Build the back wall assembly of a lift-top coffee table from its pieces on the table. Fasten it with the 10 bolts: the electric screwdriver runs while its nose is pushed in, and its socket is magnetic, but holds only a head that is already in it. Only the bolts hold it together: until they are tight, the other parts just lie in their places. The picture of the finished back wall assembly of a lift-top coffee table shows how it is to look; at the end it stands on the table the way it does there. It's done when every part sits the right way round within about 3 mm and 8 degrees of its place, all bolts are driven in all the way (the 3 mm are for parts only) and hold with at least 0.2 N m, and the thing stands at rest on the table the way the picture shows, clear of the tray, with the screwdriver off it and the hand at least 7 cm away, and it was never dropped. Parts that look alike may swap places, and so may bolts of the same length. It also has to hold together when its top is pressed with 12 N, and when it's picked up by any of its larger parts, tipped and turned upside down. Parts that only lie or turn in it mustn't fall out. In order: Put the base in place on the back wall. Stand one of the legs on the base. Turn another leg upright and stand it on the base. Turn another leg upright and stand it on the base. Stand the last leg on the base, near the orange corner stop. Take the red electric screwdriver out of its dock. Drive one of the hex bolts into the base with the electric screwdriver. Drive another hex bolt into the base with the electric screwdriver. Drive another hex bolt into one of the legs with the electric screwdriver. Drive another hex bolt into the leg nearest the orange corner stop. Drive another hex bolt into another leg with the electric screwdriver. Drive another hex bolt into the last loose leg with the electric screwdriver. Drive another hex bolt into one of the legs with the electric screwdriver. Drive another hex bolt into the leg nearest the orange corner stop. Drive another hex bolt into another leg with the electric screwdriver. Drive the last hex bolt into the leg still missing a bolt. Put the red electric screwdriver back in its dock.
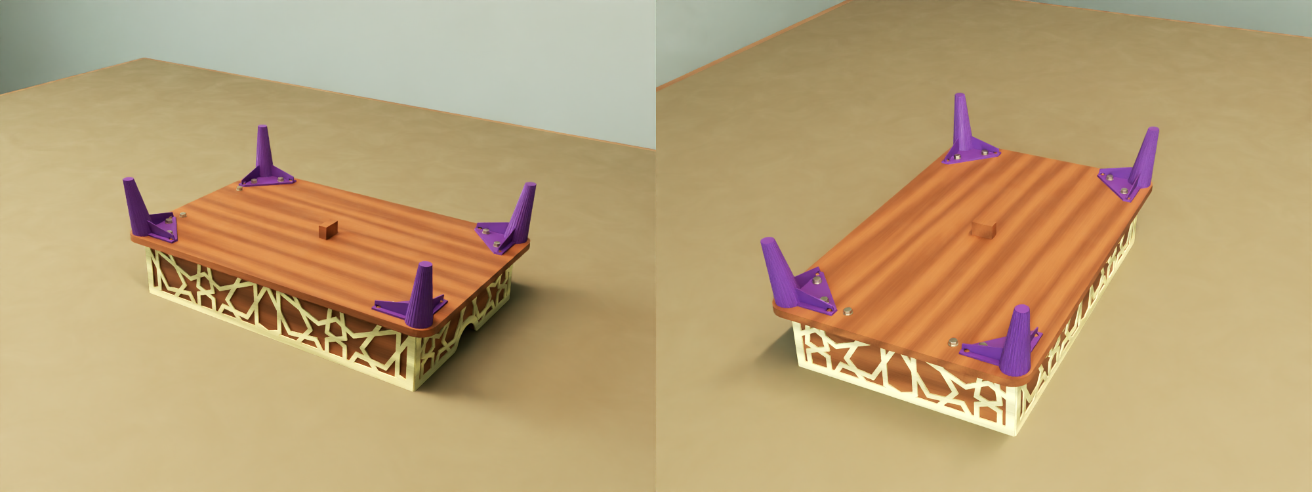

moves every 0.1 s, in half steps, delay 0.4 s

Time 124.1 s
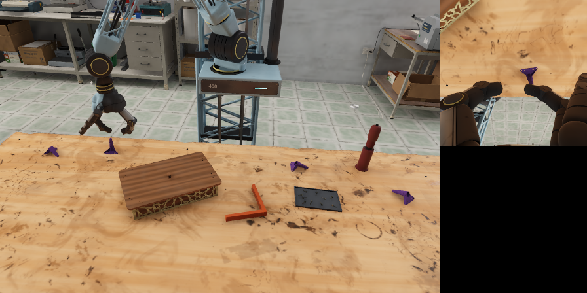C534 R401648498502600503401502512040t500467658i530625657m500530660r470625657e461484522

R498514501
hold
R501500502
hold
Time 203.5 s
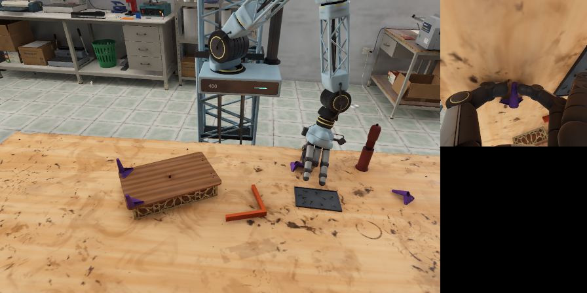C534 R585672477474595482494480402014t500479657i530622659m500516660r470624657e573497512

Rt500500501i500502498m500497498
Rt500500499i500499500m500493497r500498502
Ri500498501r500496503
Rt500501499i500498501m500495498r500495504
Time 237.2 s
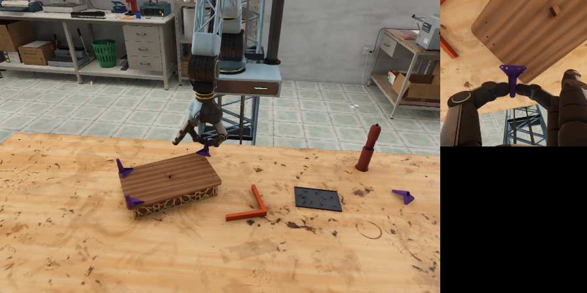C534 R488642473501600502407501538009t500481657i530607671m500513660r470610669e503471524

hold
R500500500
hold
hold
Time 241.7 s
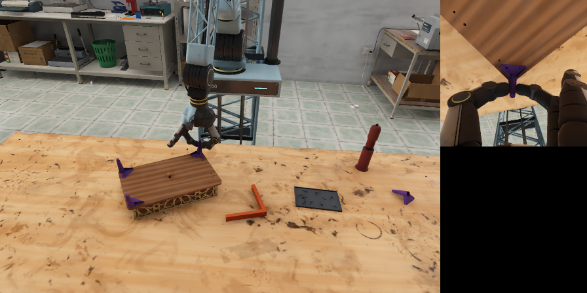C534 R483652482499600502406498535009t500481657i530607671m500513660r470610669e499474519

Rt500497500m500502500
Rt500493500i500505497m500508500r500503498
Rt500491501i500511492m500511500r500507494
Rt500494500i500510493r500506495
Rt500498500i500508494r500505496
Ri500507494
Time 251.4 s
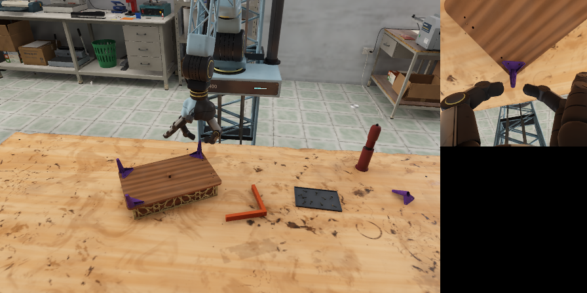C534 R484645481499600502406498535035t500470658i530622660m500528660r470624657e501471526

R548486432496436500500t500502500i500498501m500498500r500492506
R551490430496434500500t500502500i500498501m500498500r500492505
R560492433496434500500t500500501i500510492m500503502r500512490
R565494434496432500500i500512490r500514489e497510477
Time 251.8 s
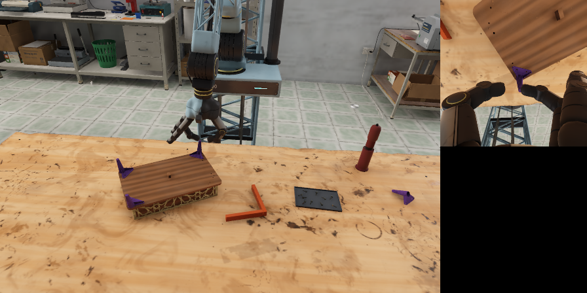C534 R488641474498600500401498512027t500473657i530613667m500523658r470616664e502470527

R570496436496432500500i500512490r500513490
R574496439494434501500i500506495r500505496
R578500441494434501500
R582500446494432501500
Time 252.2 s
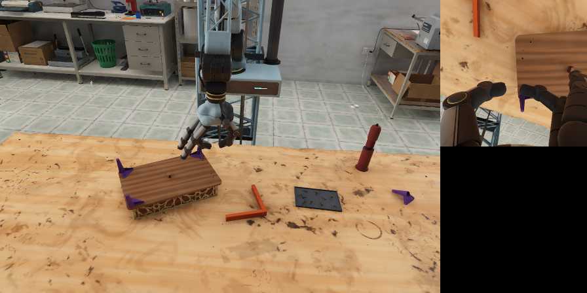C534 R499639460498600497406497465025t500474657i530616664m500522659r470616664e503471524

R586502448496432502500
R590504453495434503500
R594504455494434501500e503522467
R597504461494434501500
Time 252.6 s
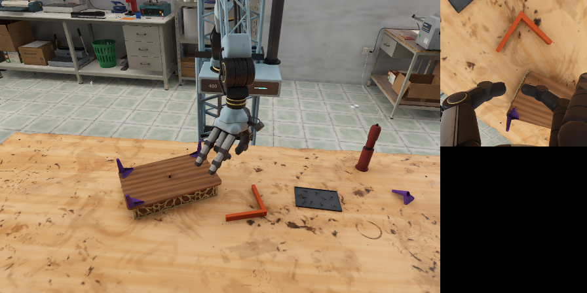C534 R515639448499600493434494425028t500474658i530625657m500525660r470625657e504474518

R598504462494434501500
R604504466494434501500
R607506471494434501500
R607506476492434502500
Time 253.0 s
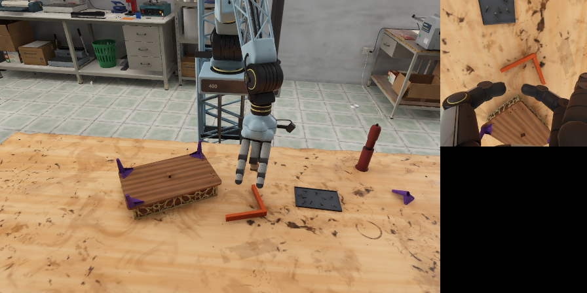C534 R534640438502599490476491403028t500474658i530625657m500525660r470625657e506478511

R612508482492434502500
R612506486492434502500e521530462
R610508490492436502500
R609510493492438502500
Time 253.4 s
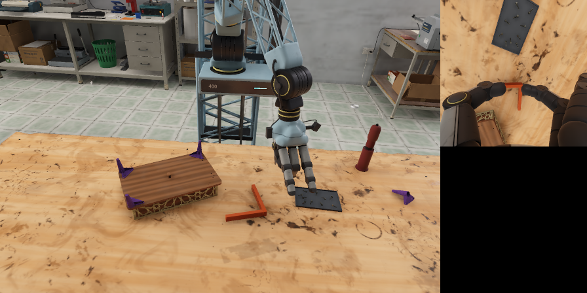C534 R555641431505599488523487404028t500474658i530625657m500525660r470625657e509483503

R612510498492438502500
R613512504492438502500e529536465
R611512510489438501500
R612514511489440501500
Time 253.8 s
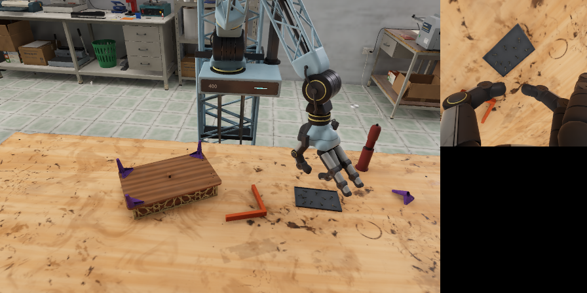C534 R578642428509599486565484425028t500474658i530625657m500525660r470625657e514490496

R611516514489440501500
R610518519490442503500
R607520523490442503500e541546470
R610518528489442501500
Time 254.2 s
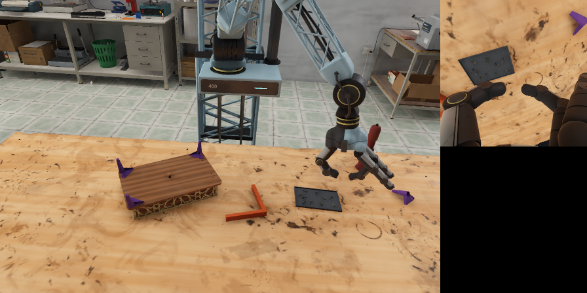C534 R601645429513598485591482462028t500474658i530625657m500525660r470625657e521497488

R604522531491444500500
R604522536491444500500
R599528538489446501500
R592532538488450499500
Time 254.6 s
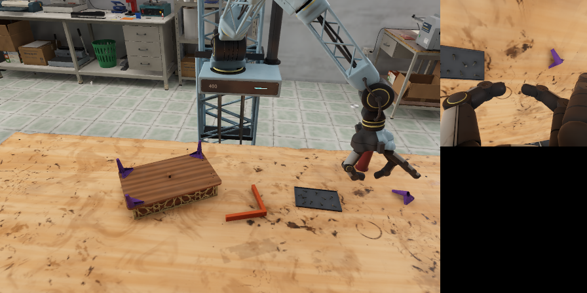C534 R624649433517597485599483504028t500474658i530625657m500525660r470625657e530506482

R579536531490460498500
R560538520495474498500
R536534508497488499500
R517526502e513524491
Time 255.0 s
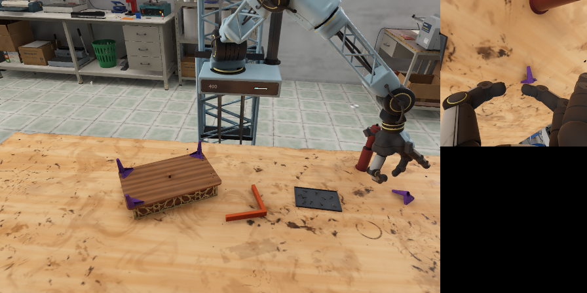C534 R645654440521597487589486543028t500474658i530625657m500525660r470625657e540516477

R504512500
R500506500
R500500500
hold
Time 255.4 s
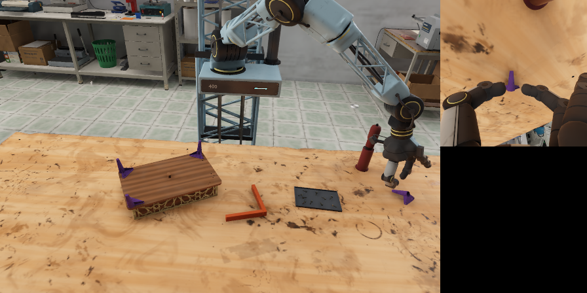C534 R656661444523596487581488557028t500474658i530625657m500525660r470625657e549524475

hold
hold
hold
hold
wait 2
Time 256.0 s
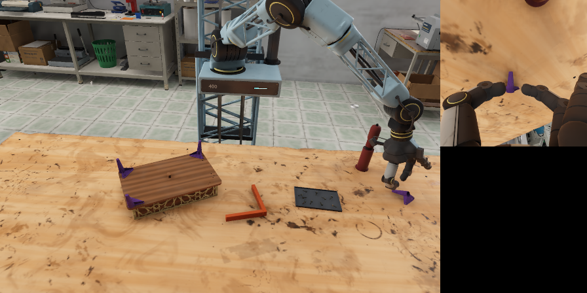C534 R656662444524596487581488557028t500474658i530625657m500525660r470625657e550526474

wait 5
Rt500501500
R500504500m500499500
R499508498
R499518498
R499528498498498501500
R500532500
R499526498
R499520498
R499518498
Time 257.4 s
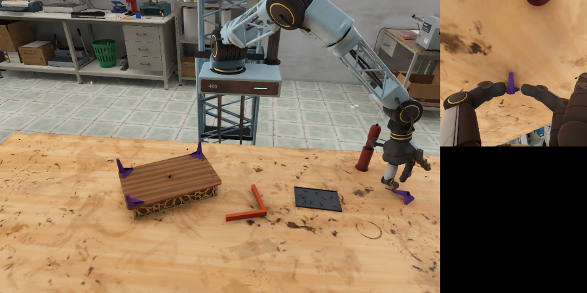C534 R656664444524596487581488557026t500474658i530625657m500524660r470625657e550527474

R500516500
R500512500
R500508500
hold
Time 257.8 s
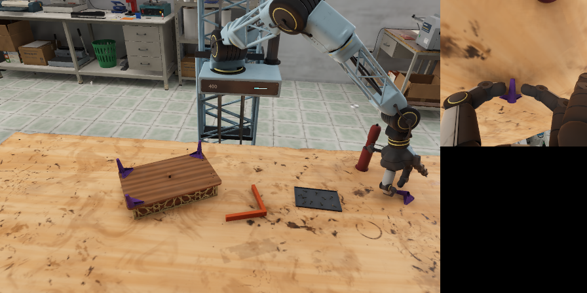C534 R656670443523596486581488558026t500474658i530625657m500524660r470625657e553530473

hold
Rt500500501m500498500
Rt500503501m500495500
hold
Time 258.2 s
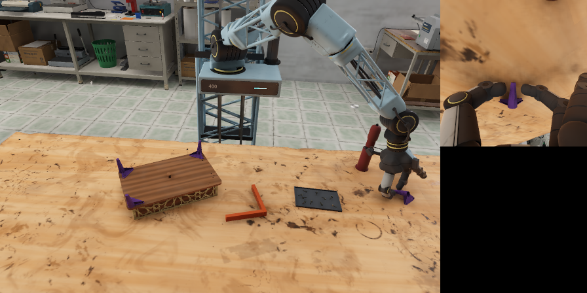C534 R656672443523596486581489558026t500475657i530625657m500524660r470625657e554531473

R501504502t500504501m500495500
Rt500503501m500495500
Rt500503501m500495500
Rt500503501m500495500
Rt500503501m500495500
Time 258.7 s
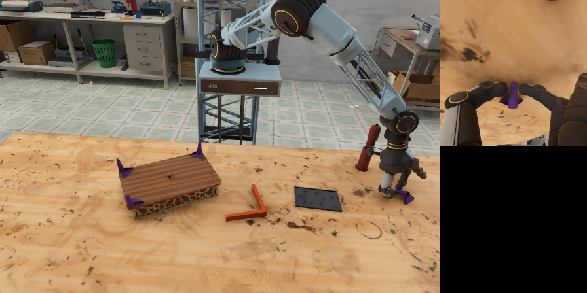C534 R656672443523596486581489558019t500477657i530625657m500520660r470625657e554531473

Rt500503500m500495500
Rt500504500m500495500
Rt500499500m500499499
Rt500501499i500498501m500496497r500497502
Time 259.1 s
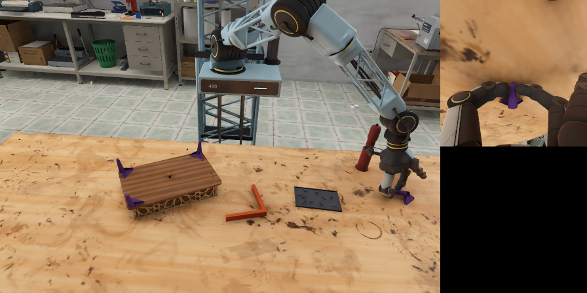C534 R656672443523596486581489558010t500480657i530625657m500514660r470625657e554531473

Rt500504498i500494505m500492495r500493506
Rt500506497i500493506m500490494r500493506
Ri500492506r500492506
Rt500506498i500492506m500491496r500492506
Rt500503499i500492506m500495498r500492506
Rt500502500i500492505m500497499r500492505
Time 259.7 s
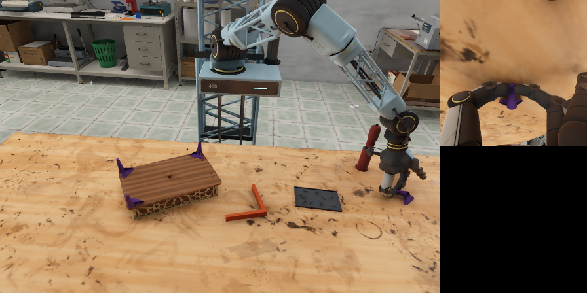C534 R656673443523596486581489558006t500482657i530622659m500511659r470622659e554531473

Ri500495503r500496503
Ri500499500r500499500
Rr500502498
Ri500501499r500503498
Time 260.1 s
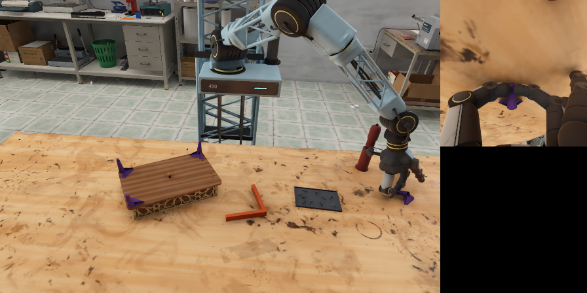C534 R656673443523596486581489558004t500483656i530613666m500510659r470613667e554531473

Ri500502499
hold
hold
hold
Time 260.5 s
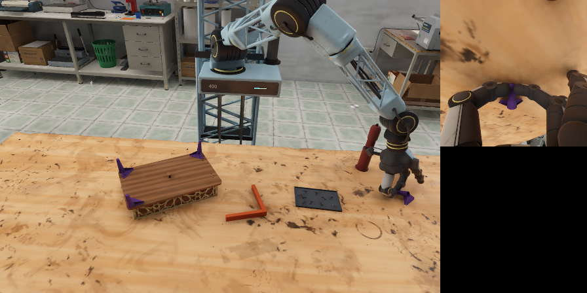C534 R656673443524596486581488558005t500482657i530610668m500510659r470608669e554531473

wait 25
R500498500
R500490500
R500484500
R500482500t500503499m500496498
R497480499t500503499m500495498
R497478499t500504499i500498501r500498501
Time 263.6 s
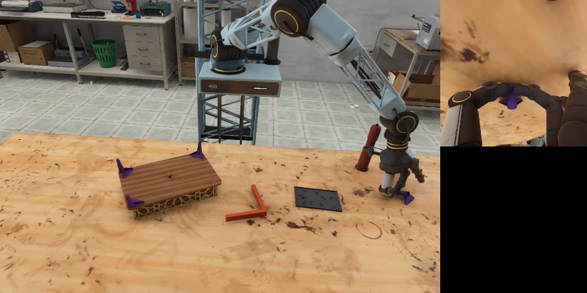C534 R656672443523596486581488558005t500482657i530612667m500510659r470612667e554531473

R495472494500498504500t500504498i500496502m500494497r500497502
R492468489501492511500t500505498i500495503m500493497r500496502
R488466481501486520500t500505497i500495503m500492496r500495503
R483468475501482524500t500506497i500495503m500491495r500494503
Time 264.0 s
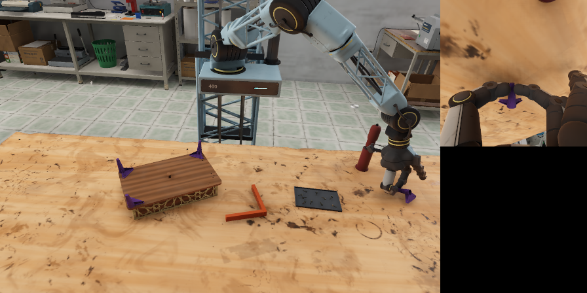C534 R656669443524596486581488558004t500482657i530612667m500510660r470612667e553529473

R483472475501480529500i500494503m500490495r500494503
R481478472501478531500t500507496i500494503m500489494r500494503
R481480472501478531500i500494503m500488494r500494503
R481482472501478531500i500494503r500494503e532524501
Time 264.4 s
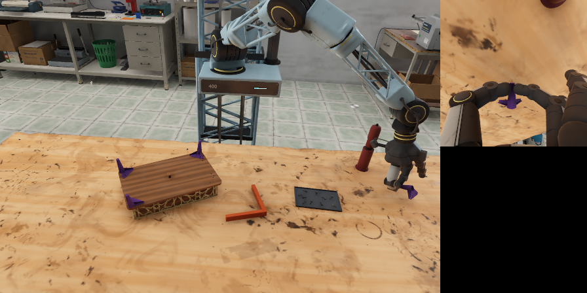C534 R654662440516598488577496563004t500483657i530606670m500510660r470607670e551528473

R478484471501478531500t500508496i500495503
R478488471499478532500r500497502
R478488471499478532500i500498501r500498501
R479488473499478532500r500498501
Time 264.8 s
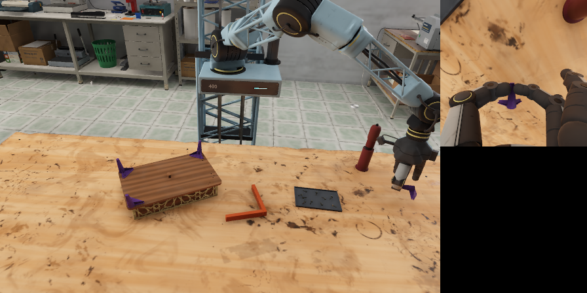C534 R649657435497599490566510575003t500483658i530600673m500510660r470599674e555531473

R478492471499478532500
R478494471499478532500i500499500
R478492471499478532500
R478492471499478532500
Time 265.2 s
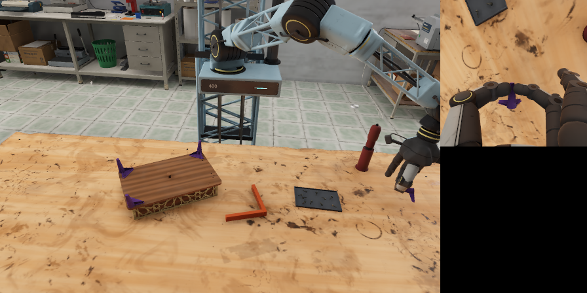C534 R644654429478597488550522584003t500483658i530595676m500510661r470596676e562536474

R478494471499476532500
R478496471499476532500
R475496470499478532500
R475498470499478532500e532534510
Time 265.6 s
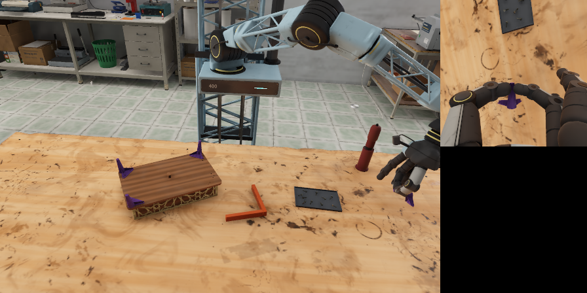C534 R639653423460590483530530590003t500483658i530594676m500510661r470595676e570541476

R476498472499476532500t500507496
R474500473499476532500
R475500470499478532500
R475500470499478532500
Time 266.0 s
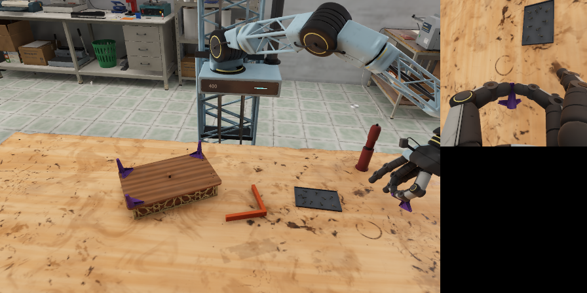C534 R634651416444580476508534594003t500483658i530594676m500510661r470595676e578546479

R475502470499476532500
R476502472498476530500
R474502473498476530500
R474502471501478531500
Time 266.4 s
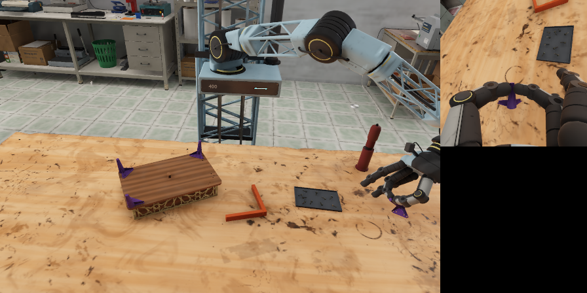C534 R629651410433566467486532594003t500483658i530594676m500510661r470595676e583552481

R474504473501478531500e510518502
R474506473500476530500
R474506471498476530500
R474504471498478530500
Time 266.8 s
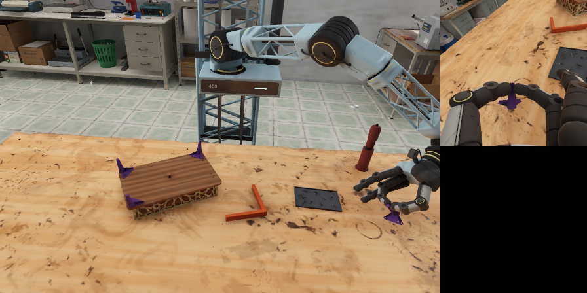C534 R624651404427551455464527589003t500483658i530594676m500510661r470595676e587556483

R474508473500478530500
R474508473501478529500
R477510478501480527500m500488493
R482512482500484522500
